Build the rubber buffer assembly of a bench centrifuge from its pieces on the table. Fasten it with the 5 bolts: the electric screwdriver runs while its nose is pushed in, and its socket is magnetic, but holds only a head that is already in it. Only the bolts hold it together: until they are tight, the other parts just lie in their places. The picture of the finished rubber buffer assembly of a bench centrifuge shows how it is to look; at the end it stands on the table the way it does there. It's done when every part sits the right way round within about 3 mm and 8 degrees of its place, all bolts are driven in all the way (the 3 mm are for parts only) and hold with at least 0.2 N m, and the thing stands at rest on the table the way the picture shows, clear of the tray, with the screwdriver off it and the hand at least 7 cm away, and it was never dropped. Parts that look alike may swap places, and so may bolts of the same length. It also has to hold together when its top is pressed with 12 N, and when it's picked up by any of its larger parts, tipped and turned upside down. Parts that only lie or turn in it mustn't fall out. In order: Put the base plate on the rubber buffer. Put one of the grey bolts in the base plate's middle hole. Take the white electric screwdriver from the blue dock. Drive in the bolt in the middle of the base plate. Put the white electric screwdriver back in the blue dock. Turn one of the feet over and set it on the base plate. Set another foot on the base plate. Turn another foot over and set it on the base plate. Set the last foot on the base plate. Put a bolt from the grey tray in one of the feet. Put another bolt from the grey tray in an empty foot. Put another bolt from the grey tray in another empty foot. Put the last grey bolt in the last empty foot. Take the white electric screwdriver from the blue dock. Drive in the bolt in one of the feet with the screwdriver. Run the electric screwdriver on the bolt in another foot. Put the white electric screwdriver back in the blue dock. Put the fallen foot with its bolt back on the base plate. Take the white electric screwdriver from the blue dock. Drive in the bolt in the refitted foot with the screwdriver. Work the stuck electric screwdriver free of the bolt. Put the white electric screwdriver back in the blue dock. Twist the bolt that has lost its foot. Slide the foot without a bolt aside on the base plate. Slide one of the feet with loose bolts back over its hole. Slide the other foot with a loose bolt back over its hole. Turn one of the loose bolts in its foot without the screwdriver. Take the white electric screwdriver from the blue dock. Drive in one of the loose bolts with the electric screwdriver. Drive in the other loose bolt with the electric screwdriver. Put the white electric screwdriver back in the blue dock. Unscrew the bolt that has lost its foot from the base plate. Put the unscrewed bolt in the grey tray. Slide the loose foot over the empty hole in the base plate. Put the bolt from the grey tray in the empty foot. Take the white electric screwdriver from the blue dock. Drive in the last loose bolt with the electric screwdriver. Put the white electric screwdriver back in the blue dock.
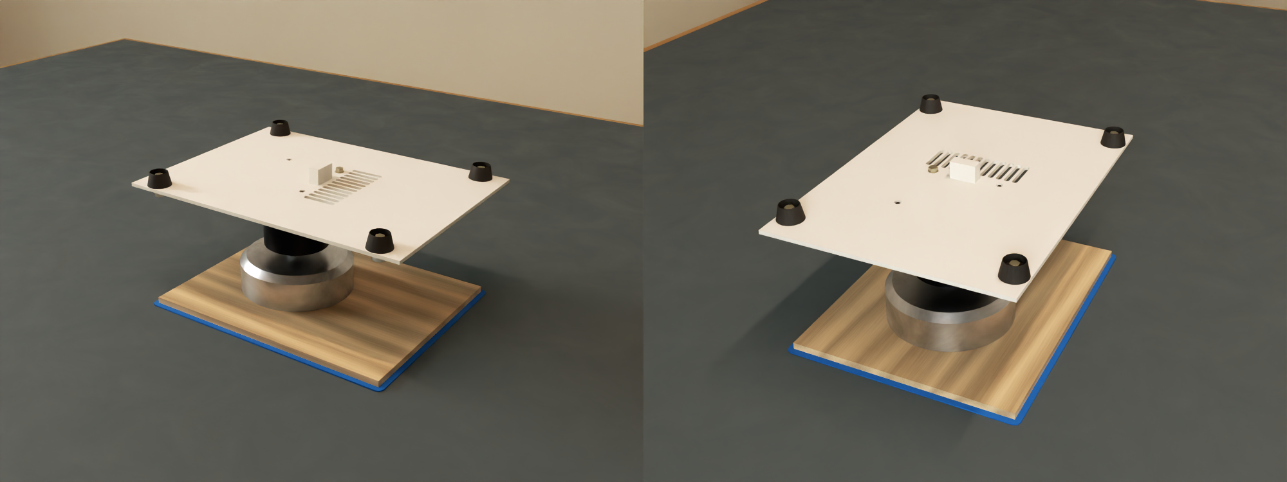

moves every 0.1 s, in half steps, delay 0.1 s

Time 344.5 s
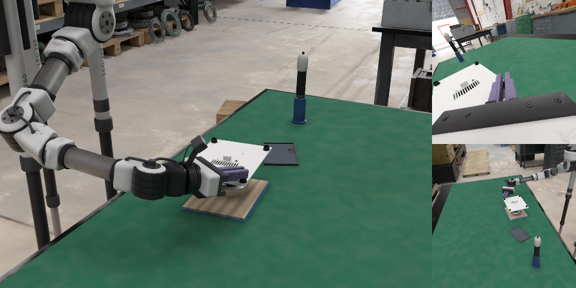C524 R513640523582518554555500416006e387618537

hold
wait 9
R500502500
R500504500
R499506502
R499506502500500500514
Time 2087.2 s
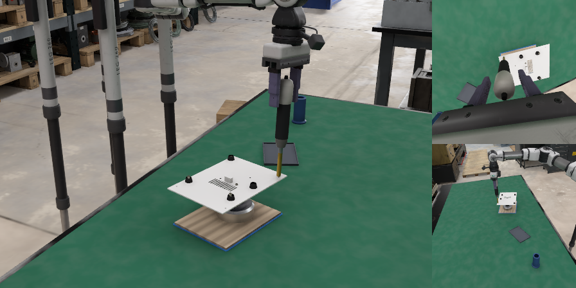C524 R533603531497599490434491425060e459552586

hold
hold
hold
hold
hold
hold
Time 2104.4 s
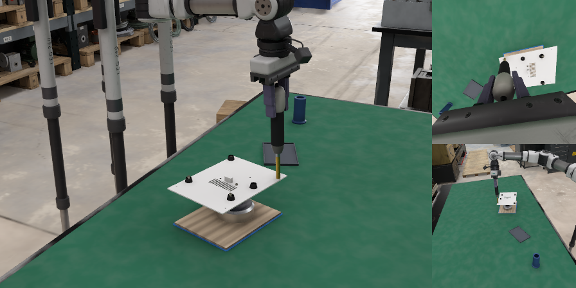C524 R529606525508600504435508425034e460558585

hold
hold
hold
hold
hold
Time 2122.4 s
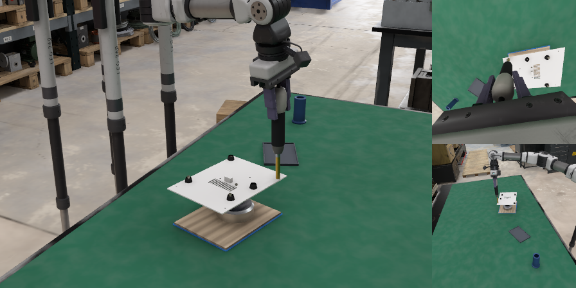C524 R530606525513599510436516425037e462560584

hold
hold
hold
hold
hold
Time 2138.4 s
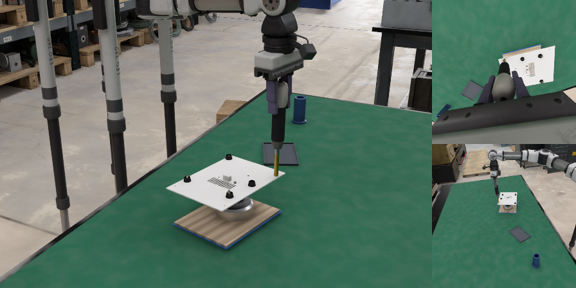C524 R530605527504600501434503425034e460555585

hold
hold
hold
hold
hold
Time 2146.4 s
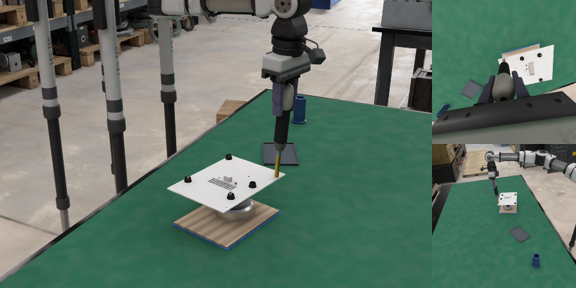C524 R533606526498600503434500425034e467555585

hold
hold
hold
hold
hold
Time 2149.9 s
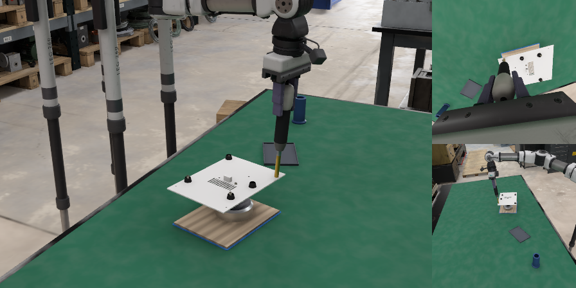C524 R533606526497600503434500425034e467555585

hold
hold
hold
hold
hold
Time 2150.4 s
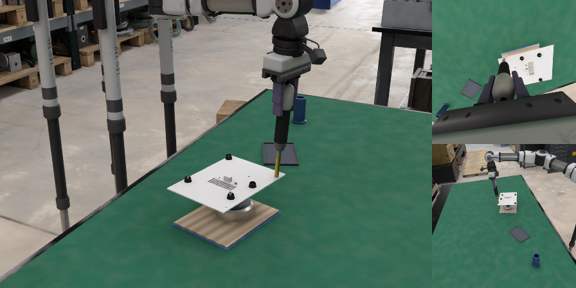C524 R533606526497600503434500425034e468555585

hold
hold
hold
hold
hold
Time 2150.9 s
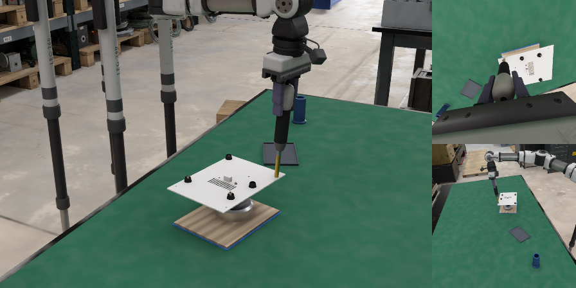C524 R533606526497600503434500425034e468555585

hold
hold
hold
hold
hold
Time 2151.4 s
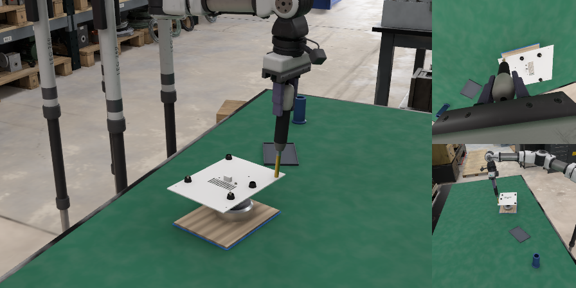C524 R533606526497600503434500425034e468555585

hold
hold
hold
hold
hold
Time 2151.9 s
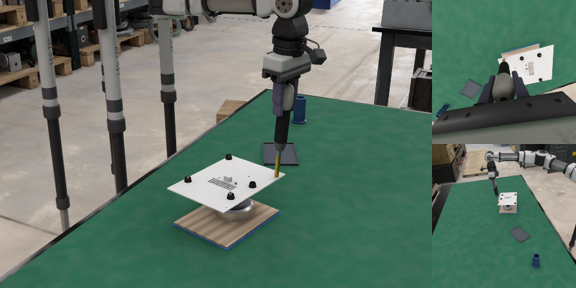C524 R533606526497600503434500425034e468555585

hold
hold
hold
hold
hold
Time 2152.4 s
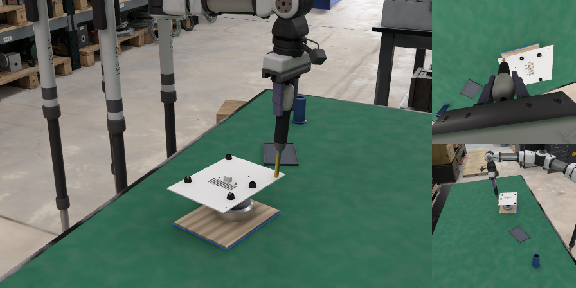C524 R533606526497600503434500425034e468555585

hold
hold
hold
R500498500502500501530
hold
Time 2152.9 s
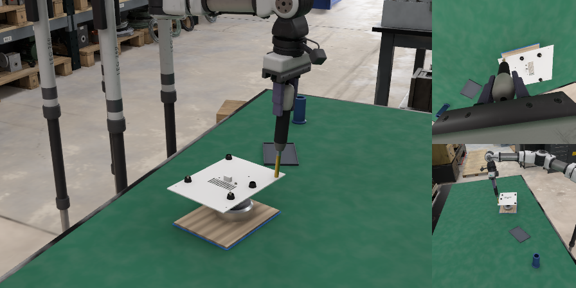C524 R533606526497600503434500425034e468555585

hold
hold
hold
hold
hold
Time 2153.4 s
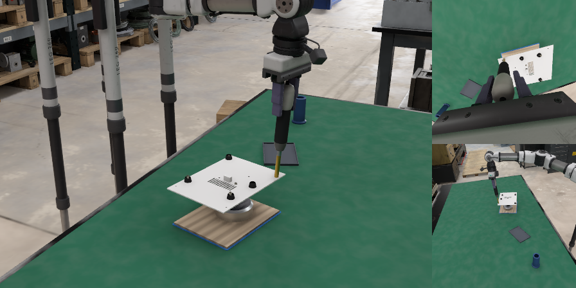C524 R533605526497600503434500425054e468555585

hold
hold
hold
hold
hold
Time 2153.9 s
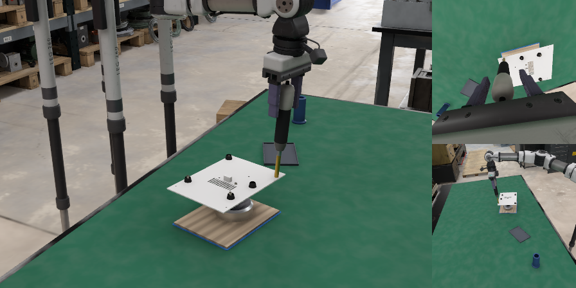C524 R533605526496600504434500425064e468555585

hold
hold
hold
hold
hold
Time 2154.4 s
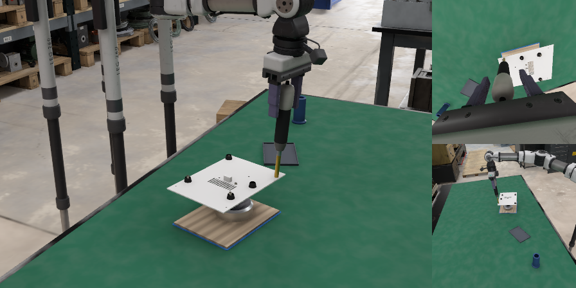C524 R533605526496600504434500425064e468555585

hold
hold
hold
hold
hold
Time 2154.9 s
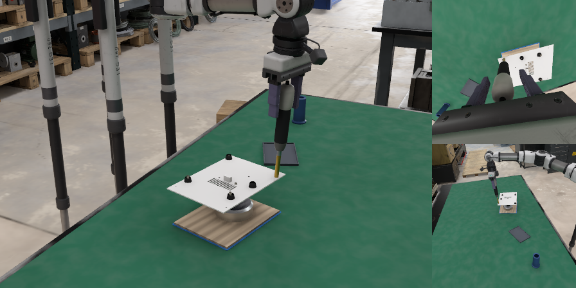C524 R533605526496600504434500425064e468555585

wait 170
R500498500502500501500
R500492500502500504500
R502490501504500505500
R503490500
hold
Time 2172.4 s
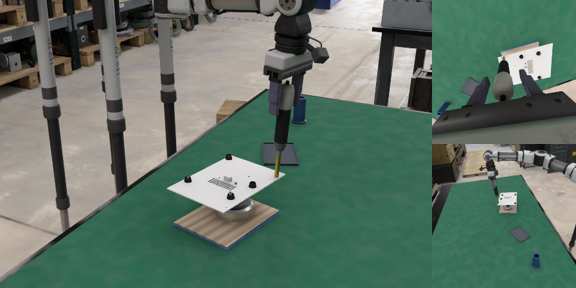C524 R533604526494600505434500425064e472555586

R501498498
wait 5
R500500500500500500460
R500500500500500500460
R500500500500500500460
hold
R500500500500500500460
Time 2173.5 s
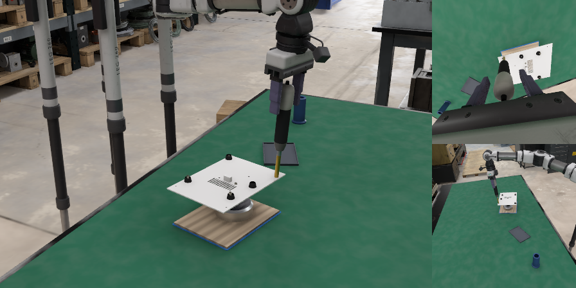C524 R533603526494600505434500425052e472555586

R500500500500500500460
R500500500500500500466
hold
hold
hold
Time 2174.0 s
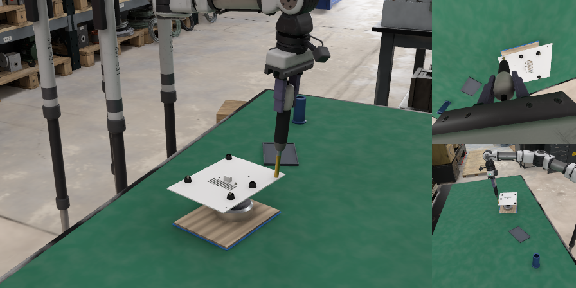C524 R533603526494600505434500425034e472555586

hold
hold
hold
hold
hold
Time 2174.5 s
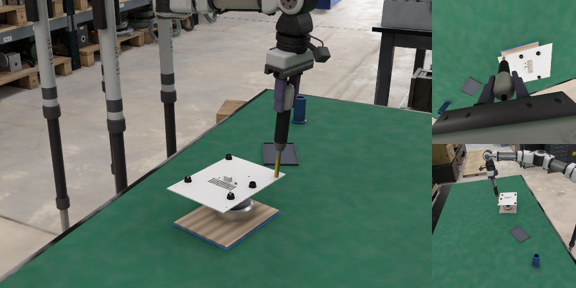C524 R533603526494600505434500425034e472555586

hold
hold
hold
hold
hold
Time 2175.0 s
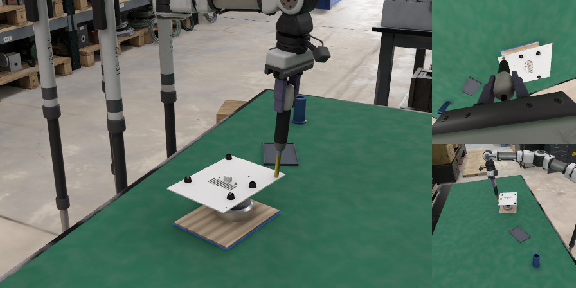C524 R533603526494600505434500425034e472555586

hold
R500498500
R498496499
hold
R498494499
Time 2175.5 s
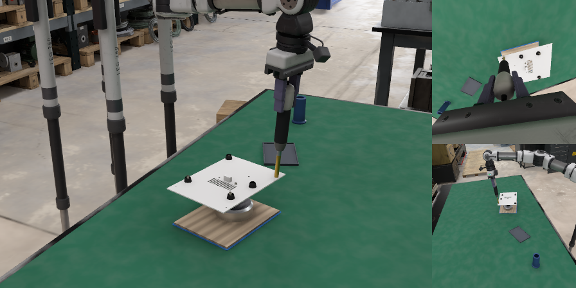C524 R533603526494600505434500425034e472555586

R498492499
hold
R498490499
hold
R500490497
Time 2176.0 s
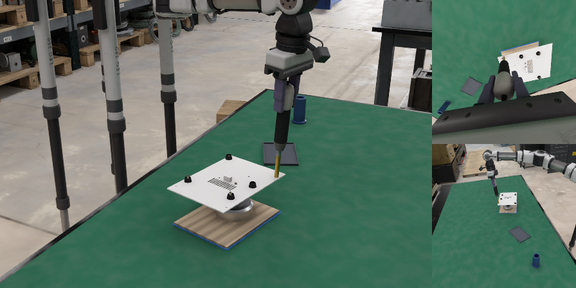C524 R533603526494600506434500425034e472554586

hold
R499498502
R499498502
hold
hold
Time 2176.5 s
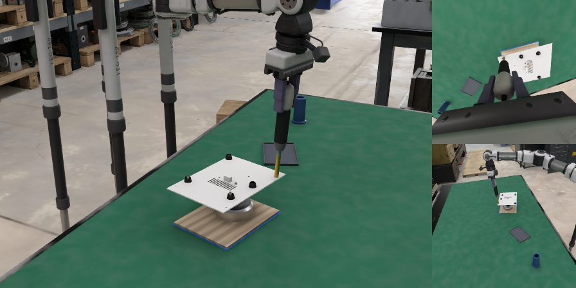C524 R533603526494600505434500425034e472554586

hold
hold
hold
hold
hold
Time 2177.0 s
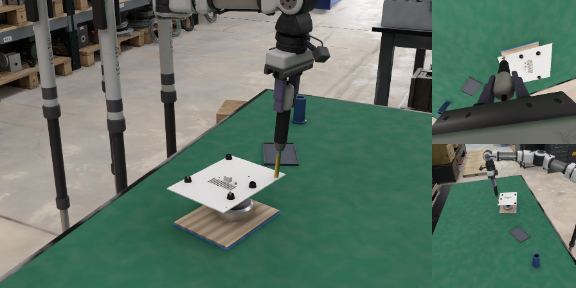C524 R533603526494600506434500425034e472554586

hold
hold
hold
hold
hold
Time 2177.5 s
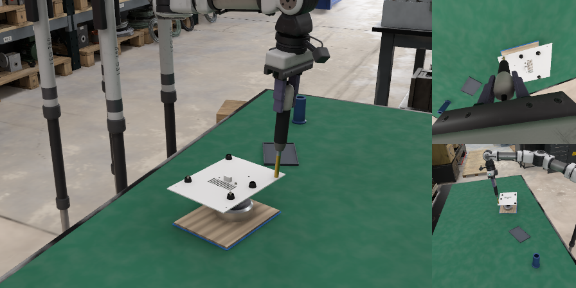C524 R533603526493600506434500425034e473555586

hold
hold
hold
hold
hold
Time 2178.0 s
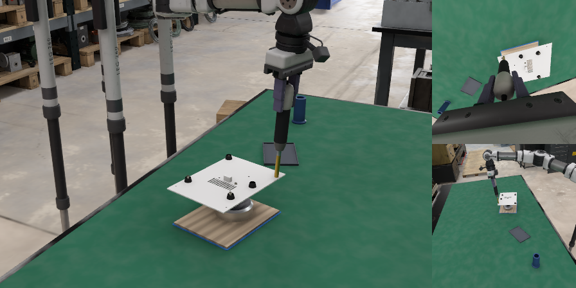C524 R533603526494600505434500425034e472554586

hold
hold
hold
hold
hold
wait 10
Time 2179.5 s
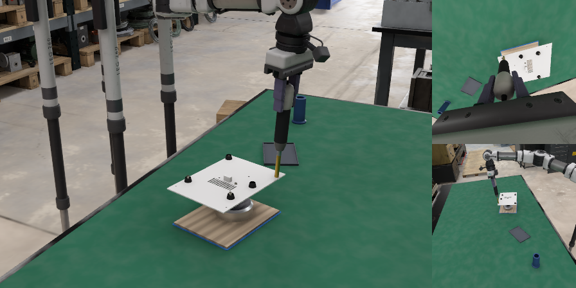C524 R533603526494600505434500425034e472554586

hold
hold
hold
hold
hold
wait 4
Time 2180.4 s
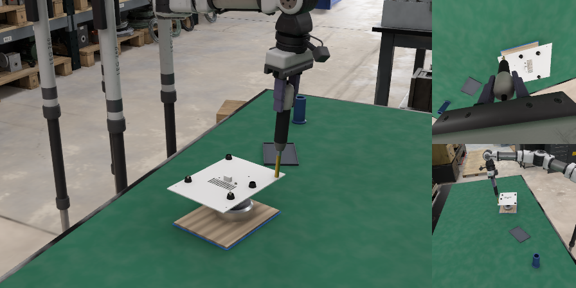C524 R533603526494600505434500425034e472554586

hold
hold
hold
hold
hold
hold
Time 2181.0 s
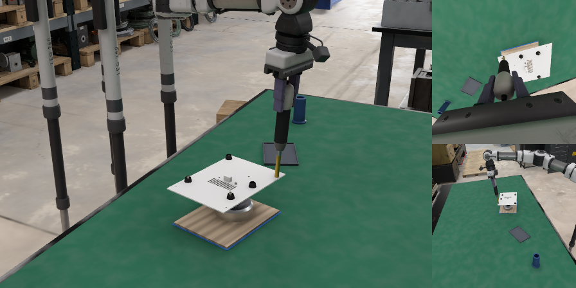C524 R533603526494600505434500425034e472554586

hold
hold
hold
hold
hold
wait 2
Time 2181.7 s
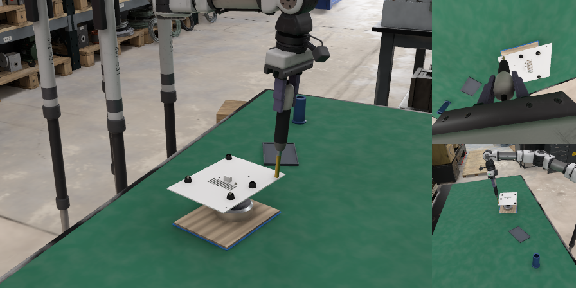C524 R533603526494600505434500425034e472554586

hold
hold
hold
hold
hold
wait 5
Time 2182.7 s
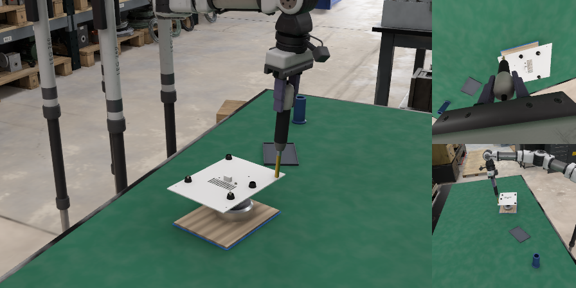C524 R533603526494600505434500425034e472554586

hold
hold
hold
hold
hold
hold
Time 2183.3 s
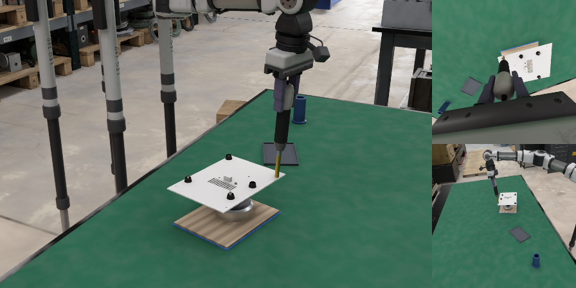C524 R533603526494600505434500425034e472554586

hold
hold
hold
hold
hold
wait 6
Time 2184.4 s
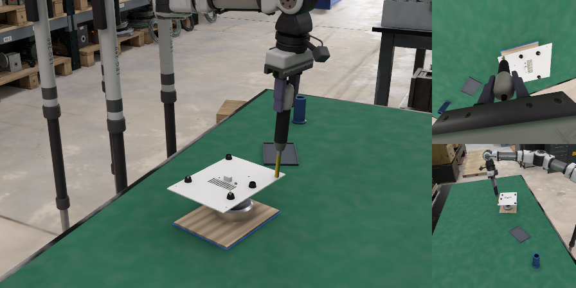C524 R533603526494600505434500425034e472554586

hold
hold
hold
hold
hold
hold
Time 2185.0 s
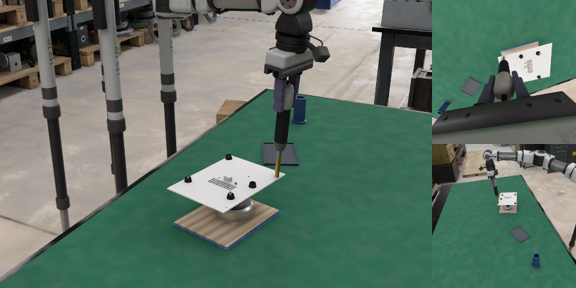C524 R533603526494600505434500425034e472554586

hold
hold
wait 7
R500500500
R498500499501500498500
R498502496
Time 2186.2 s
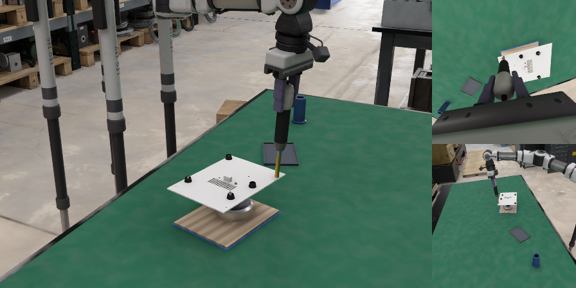C524 R533603526494600505434500425034e472554586

R496502495502500497500
hold
R497500498501500498500
R496500502500500497500
R495500504498500496500
